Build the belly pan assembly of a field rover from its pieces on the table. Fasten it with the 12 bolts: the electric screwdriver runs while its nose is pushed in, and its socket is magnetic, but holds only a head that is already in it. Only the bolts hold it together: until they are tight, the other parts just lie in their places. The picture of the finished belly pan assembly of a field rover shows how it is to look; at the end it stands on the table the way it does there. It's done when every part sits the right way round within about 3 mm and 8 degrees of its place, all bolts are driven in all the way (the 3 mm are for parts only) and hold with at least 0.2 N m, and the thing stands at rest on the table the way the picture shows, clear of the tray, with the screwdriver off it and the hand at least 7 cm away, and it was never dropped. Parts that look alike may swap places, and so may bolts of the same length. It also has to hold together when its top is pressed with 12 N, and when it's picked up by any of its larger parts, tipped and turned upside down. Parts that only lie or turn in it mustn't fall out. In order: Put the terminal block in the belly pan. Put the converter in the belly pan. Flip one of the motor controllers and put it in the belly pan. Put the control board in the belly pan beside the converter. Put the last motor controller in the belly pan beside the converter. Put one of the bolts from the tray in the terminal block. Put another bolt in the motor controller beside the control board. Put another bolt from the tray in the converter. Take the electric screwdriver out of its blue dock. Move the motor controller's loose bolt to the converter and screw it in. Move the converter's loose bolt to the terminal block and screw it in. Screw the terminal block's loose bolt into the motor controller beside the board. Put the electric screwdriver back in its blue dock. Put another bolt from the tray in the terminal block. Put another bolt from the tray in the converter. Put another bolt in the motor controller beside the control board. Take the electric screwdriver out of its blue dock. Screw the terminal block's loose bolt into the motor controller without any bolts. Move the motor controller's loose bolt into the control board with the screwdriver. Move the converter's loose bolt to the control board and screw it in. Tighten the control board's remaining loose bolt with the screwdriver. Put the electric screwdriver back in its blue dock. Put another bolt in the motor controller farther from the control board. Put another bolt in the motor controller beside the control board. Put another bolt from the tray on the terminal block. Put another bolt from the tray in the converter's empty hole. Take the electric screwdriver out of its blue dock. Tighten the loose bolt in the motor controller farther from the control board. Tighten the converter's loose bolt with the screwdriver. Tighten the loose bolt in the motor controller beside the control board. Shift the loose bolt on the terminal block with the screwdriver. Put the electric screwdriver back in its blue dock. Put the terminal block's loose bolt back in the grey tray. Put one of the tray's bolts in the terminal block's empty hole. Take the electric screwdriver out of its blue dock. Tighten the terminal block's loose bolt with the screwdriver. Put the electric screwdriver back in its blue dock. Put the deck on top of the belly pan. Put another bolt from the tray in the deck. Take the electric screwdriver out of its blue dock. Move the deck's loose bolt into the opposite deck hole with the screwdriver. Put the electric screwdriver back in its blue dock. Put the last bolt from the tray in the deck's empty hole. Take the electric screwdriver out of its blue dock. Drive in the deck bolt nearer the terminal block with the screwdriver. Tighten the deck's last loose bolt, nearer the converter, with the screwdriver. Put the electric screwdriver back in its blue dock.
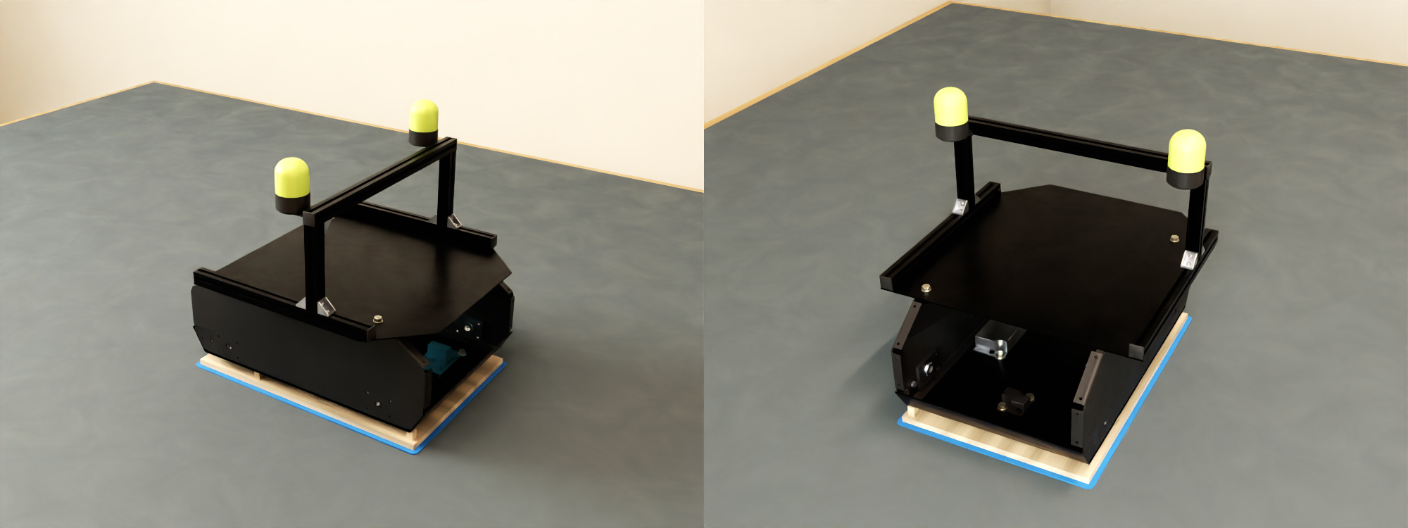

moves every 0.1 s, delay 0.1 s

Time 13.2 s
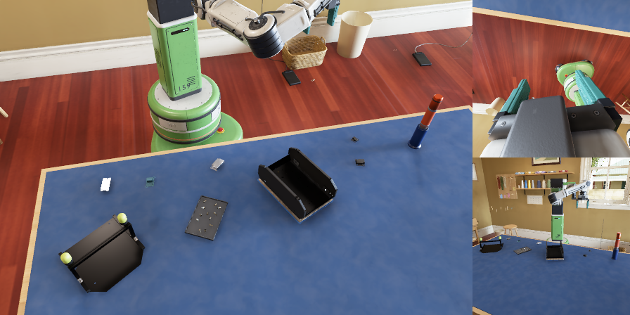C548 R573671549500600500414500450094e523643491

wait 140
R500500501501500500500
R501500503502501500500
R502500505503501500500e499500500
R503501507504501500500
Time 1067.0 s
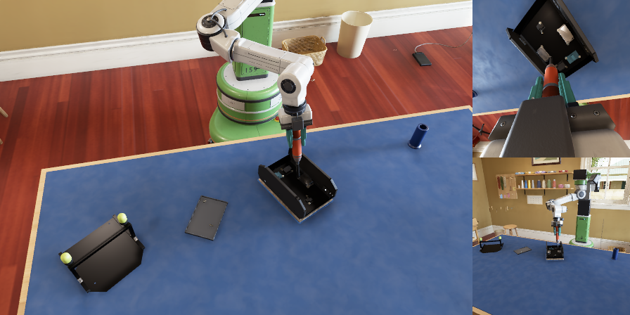C548 R553722461511599489401510489030e487663530

R508500491507500507500
R507500492506500506500
R507500493505500506500
R506500494504500505500
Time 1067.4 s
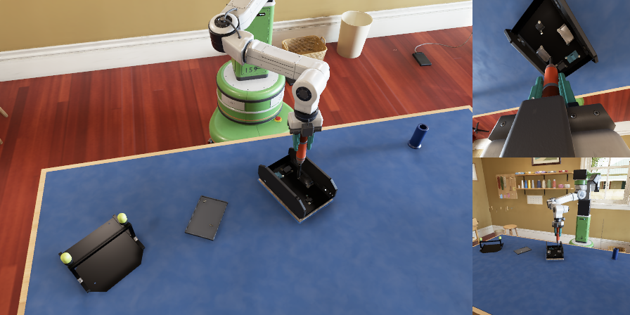C548 R556722458503600497401503490030e495660523

R503500496
hold
R500500500500500500500
hold
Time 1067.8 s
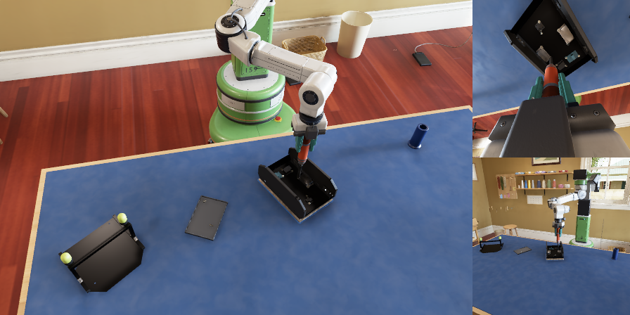C548 R557722457500600501401500490030e500658520

hold
hold
hold
hold
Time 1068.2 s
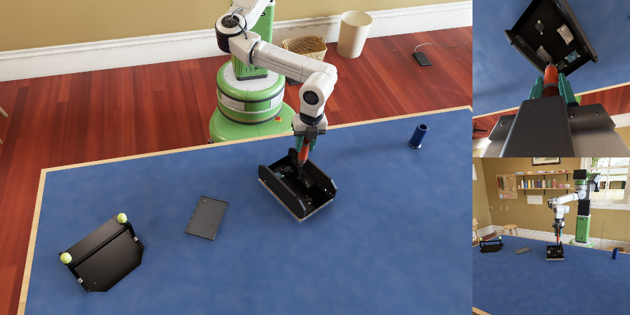C548 R558722457500600501401500490030e500658520

hold
hold
hold
hold
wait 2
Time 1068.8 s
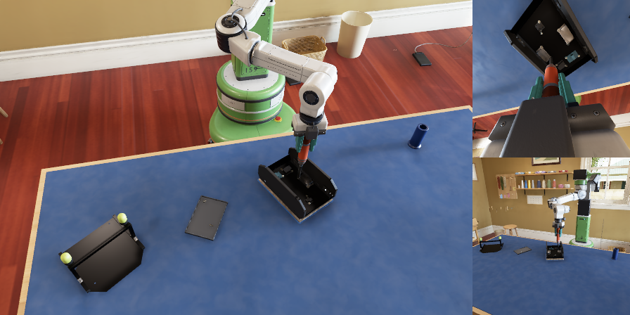C548 R558722457500600501401500490030e500658520

hold
hold
hold
hold
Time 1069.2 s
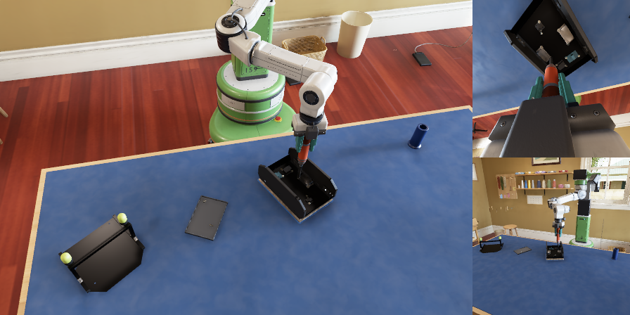C548 R558722457500600501401500490030e500658520

hold
hold
hold
hold
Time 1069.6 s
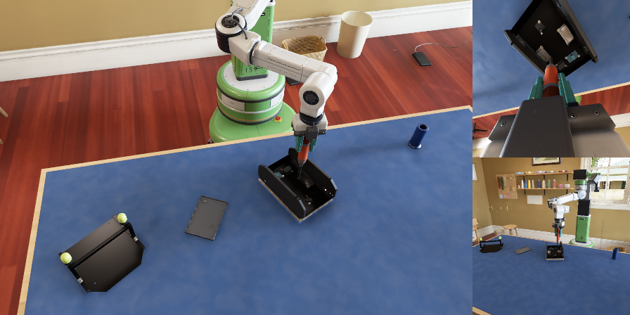C548 R558722457500600501401500490030e500658520

R500501500
R500502500
hold
R500502500
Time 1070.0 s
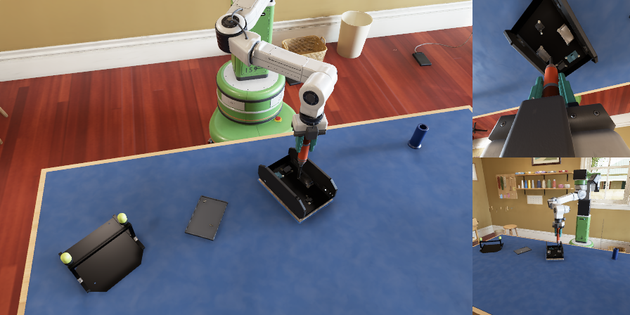C548 R558722457500600501401500490030e500658520

R500502500
R500503500
hold
hold
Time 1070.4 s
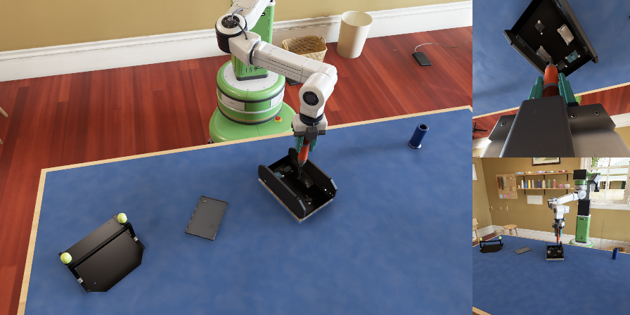C548 R558722456500600501401500490030e500659520

hold
hold
R500503500
hold
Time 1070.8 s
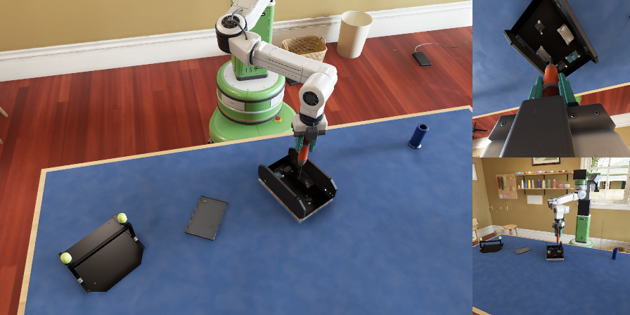C548 R558722456500600501401500490030e500659520

hold
hold
hold
hold
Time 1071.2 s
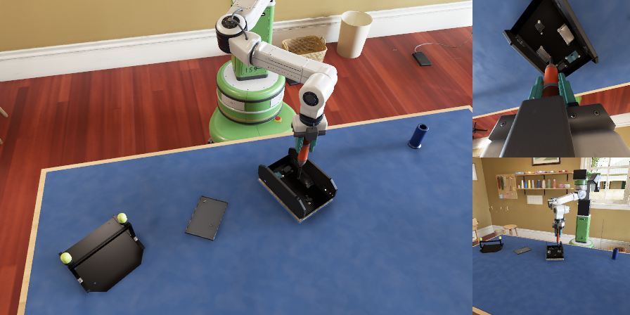C548 R558723456500600501401500490030e500659520

R500503500
hold
hold
hold
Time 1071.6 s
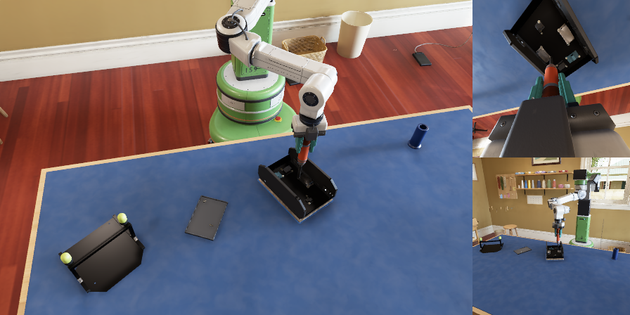C548 R558723456500600501401500490030e500659520

hold
hold
R500503500
hold
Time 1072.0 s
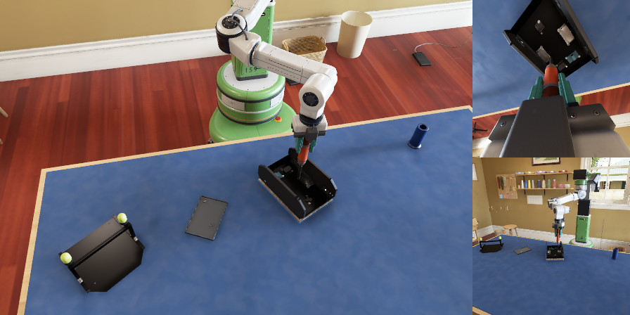C548 R558723456500600501401500490030e500659520

hold
hold
hold
hold
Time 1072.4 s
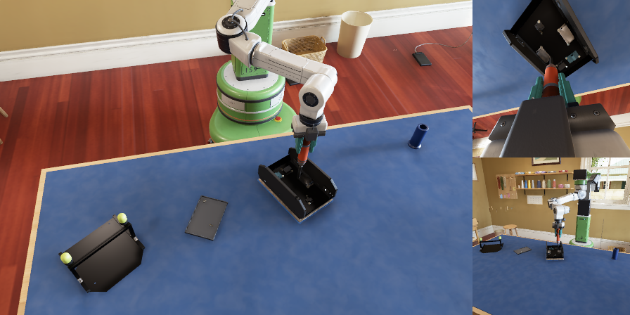C548 R558723456500600501401500490030e500659520

hold
R500503500
hold
hold
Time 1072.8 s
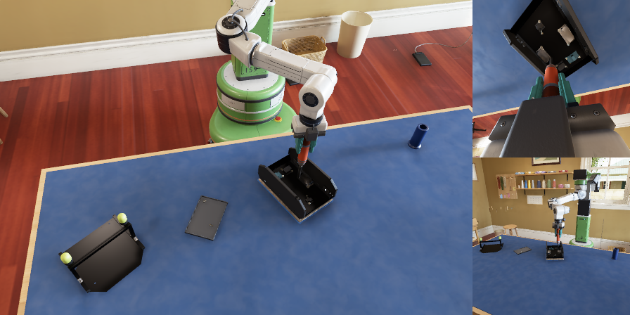C548 R558723456500600501401500489030e500659520

hold
hold
hold
Re548608525
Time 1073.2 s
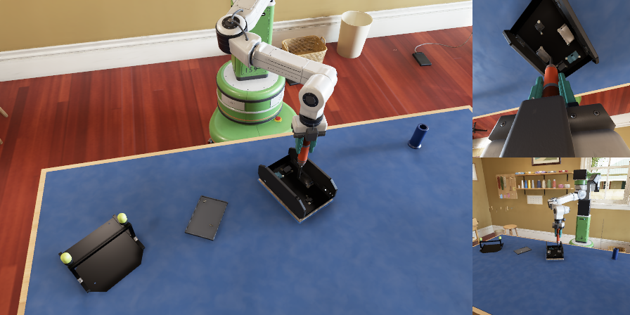C548 R558723456500600501401500490030e500659520

hold
R496505503
hold
R497504503
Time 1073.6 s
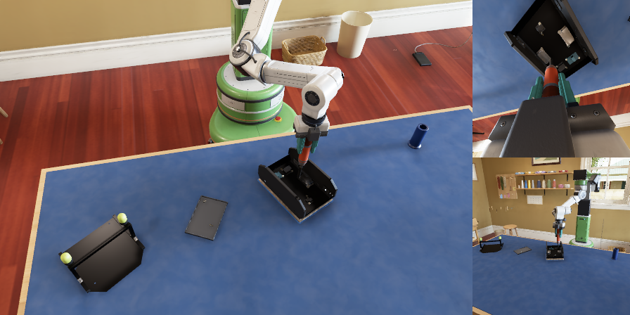C548 R558723456499600499401499489030e512684525

hold
hold
R500502502
hold
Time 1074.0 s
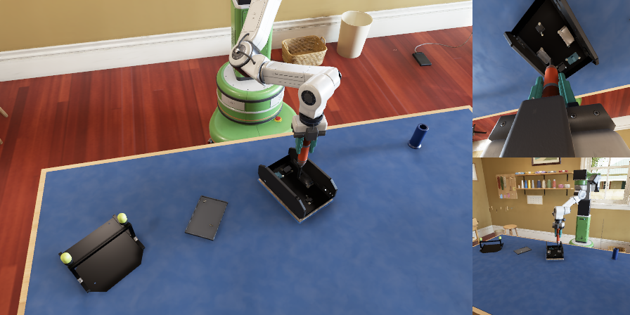C548 R558723456500600499401500490030e512686526

hold
hold
hold
hold
hold
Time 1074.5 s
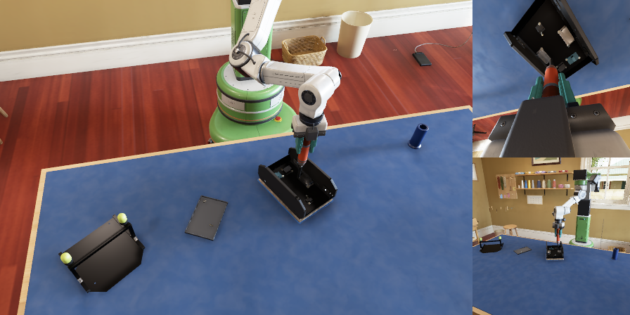C548 R558723456500600499401500490030e512686526

hold
hold
hold
hold
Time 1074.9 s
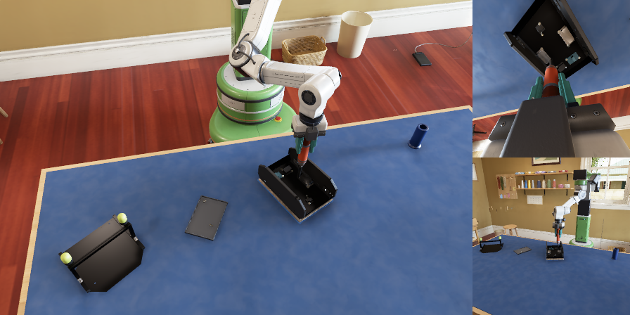C548 R558723456500600499401500490030e512686526

hold
hold
hold
hold
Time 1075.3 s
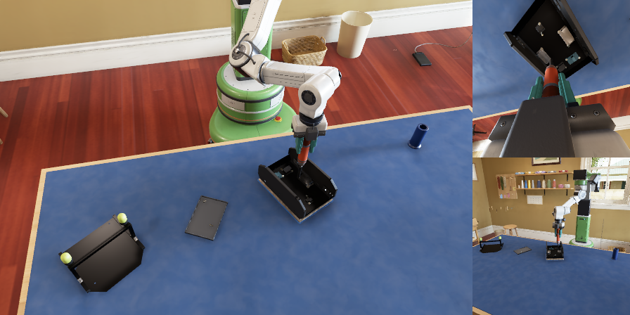C548 R558723456500600499401500490030e512686526

hold
hold
hold
hold
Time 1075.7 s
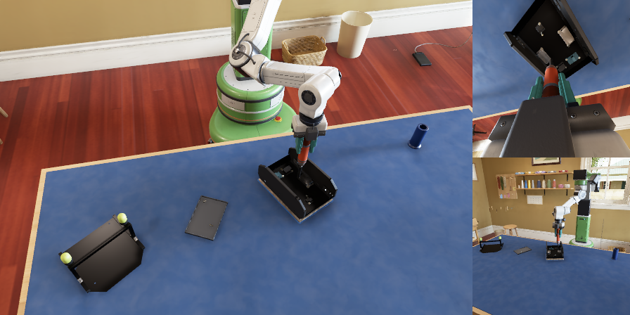C548 R558723456500600499401500490030e512686526

hold
hold
hold
hold
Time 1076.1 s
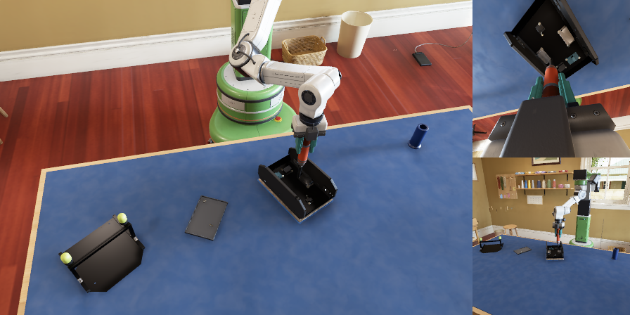C548 R558723456500600499401500490030e512686526

hold
hold
hold
hold
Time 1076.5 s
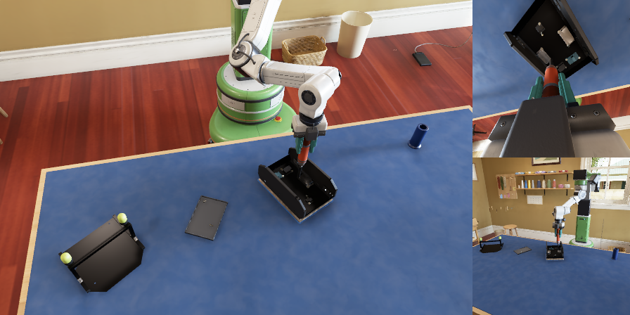C548 R558723456500600499401500490030e512686526

hold
hold
hold
hold
hold
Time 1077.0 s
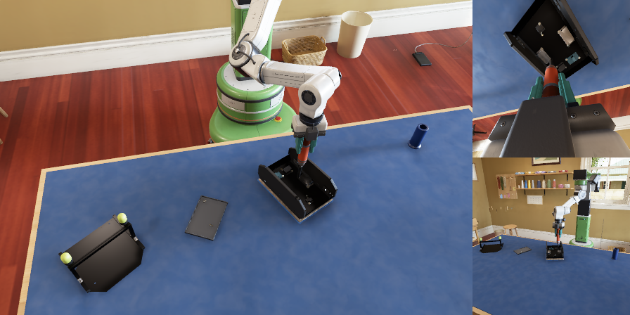C548 R558723456500600499401500490030e512686526

hold
hold
hold
hold
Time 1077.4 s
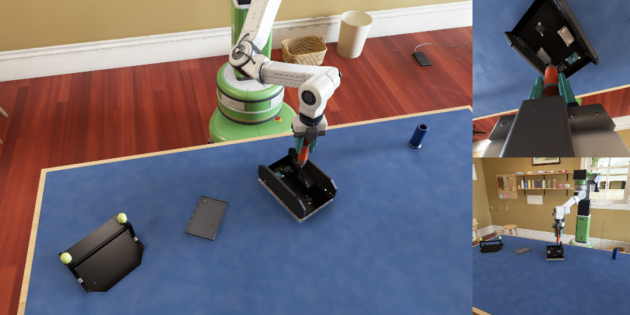C548 R558723456500600499401500490030e512686526

R500501502
R500497502e498494498
R500492502e495488496
R500486502e492483494
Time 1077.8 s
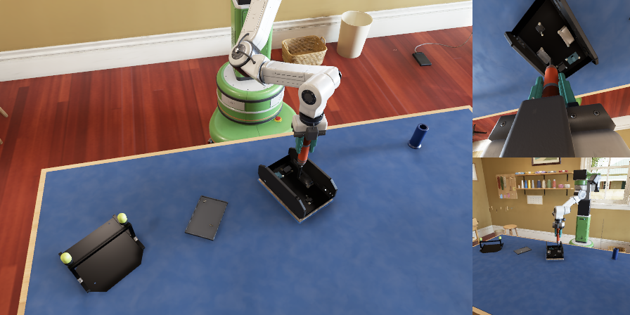C548 R558723456500600499401500490030e511686526

R497479504e486478494
R487479507500500499500e474478501
R477483512499500497500e463480510
R469491517499500496500e456484518
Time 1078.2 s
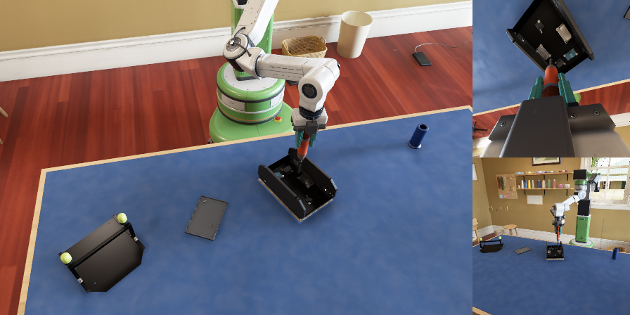C548 R554716459501600500401501490030e501676526

R469497519499500496500e457486521
R474500516499500497500e466490520
R482500510499500498500
R492500505
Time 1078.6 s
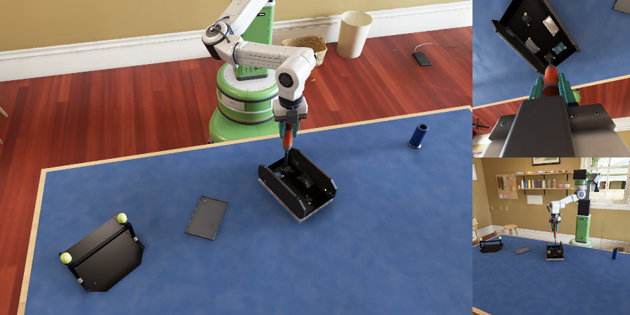C548 R543715465506600498401506490030e487672534

hold
hold
hold
hold
hold
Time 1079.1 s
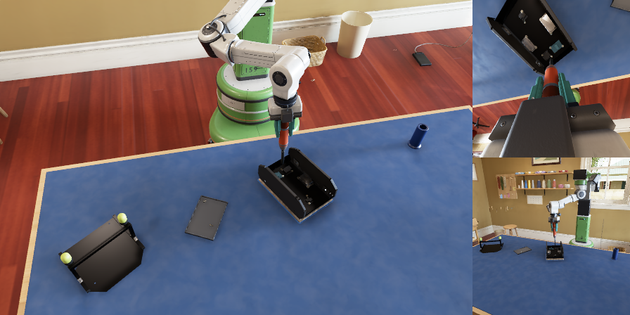C548 R541715466506600498401506490030e486672534

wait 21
R498499499
R489504494499500502500
R482508490498500503500
R489511493499500503500
R499511496501500503500e504499496
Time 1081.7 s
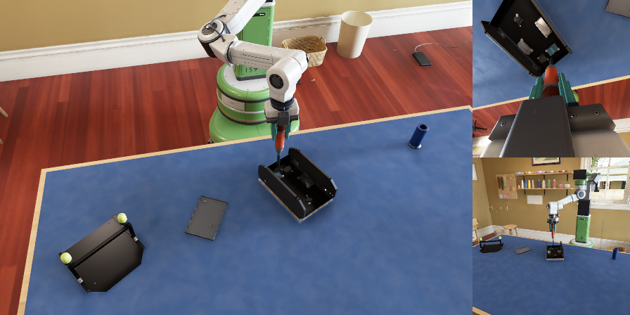C548 R537718463504600496401503490030e486673535

R504510498501500503500
R503507499501500503500
R502504500
R501502500
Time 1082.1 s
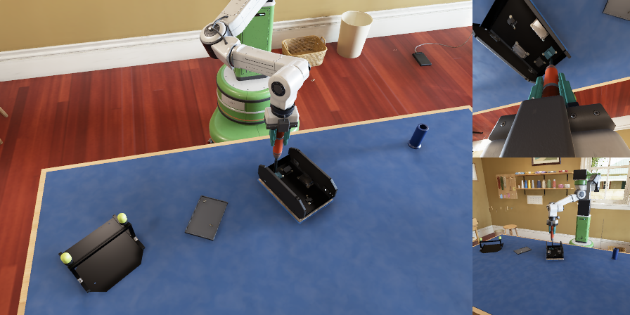C548 R538722462500600498401500490030e488673533

R500501500
R500501501
hold
hold
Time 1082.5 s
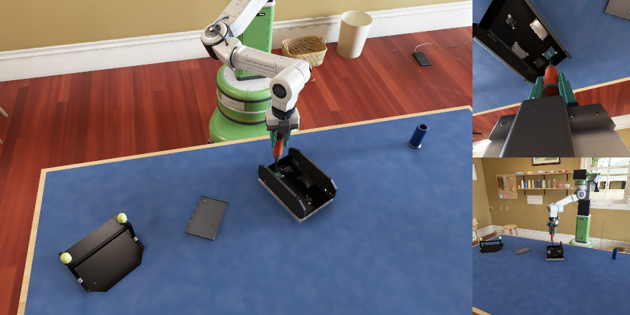C548 R538723462499600498401499489030e488673533

R500499500
hold
hold
hold
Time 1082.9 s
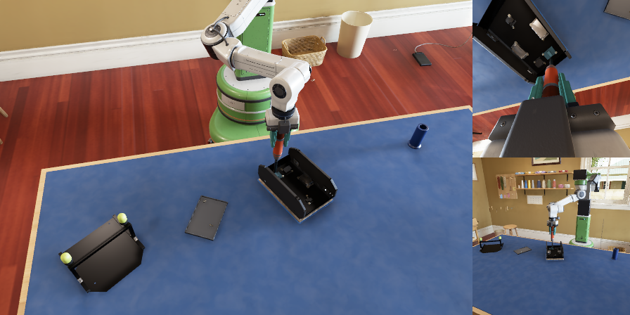C548 R538723462499600498401499489030e488673533

hold
hold
hold
hold
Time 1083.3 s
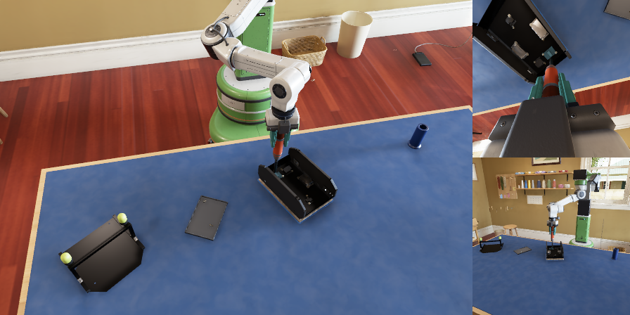C548 R538723462499600498401499489030e488673533

hold
hold
hold
hold
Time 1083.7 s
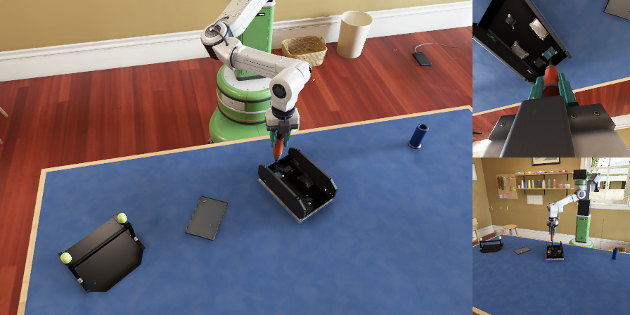C548 R538723462499600498401499489030e488673533

R500500500
hold
hold
hold
hold
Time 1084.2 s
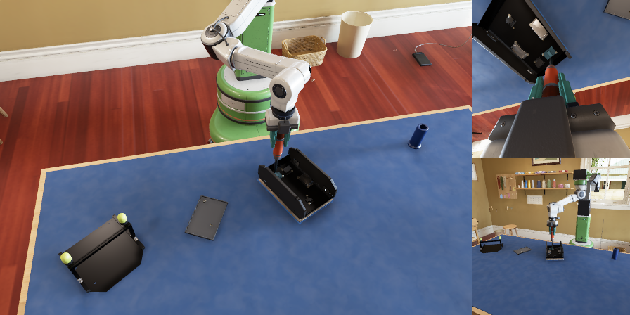C548 R538723462499600498401499489030e488673533

hold
hold
hold
hold
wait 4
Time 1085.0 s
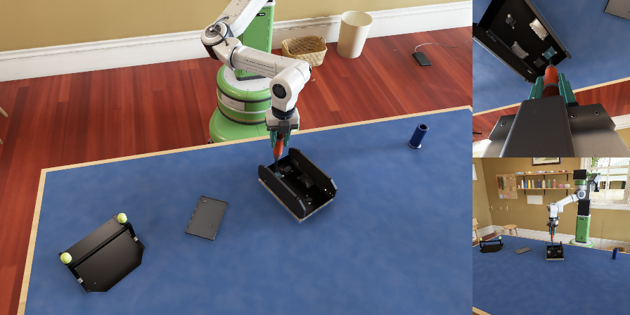C548 R538723462499600498401499489030e488673533

hold
hold
hold
hold
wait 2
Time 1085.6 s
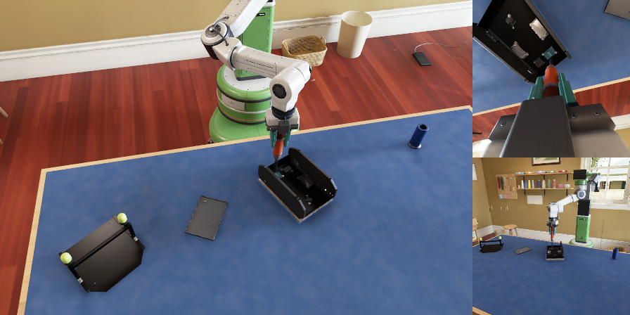C548 R538723462499600498401499489030e488673533

R499498500500500499500
R498494501499500498500
R501490503498500498500
R506489507498500497500
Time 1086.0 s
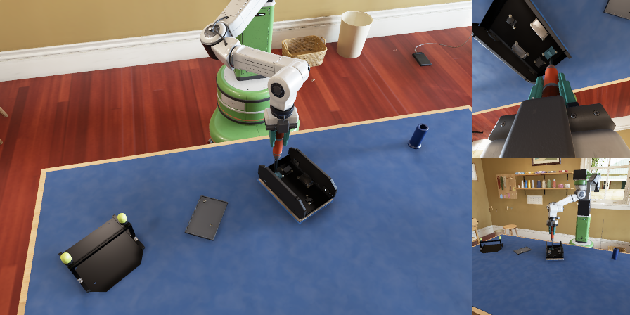C548 R538721463501600497401501489030e487674534

R510493509499500497500
R510496509499500497500
R507499506499500498500
R502502502
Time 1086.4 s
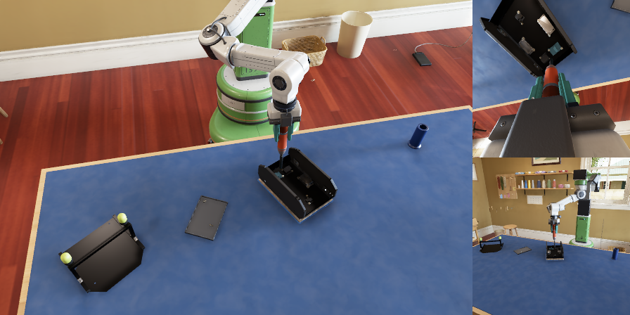C548 R541720466505600495401505489030e486675536

R501503501
R501502500
R500501500
R500501501
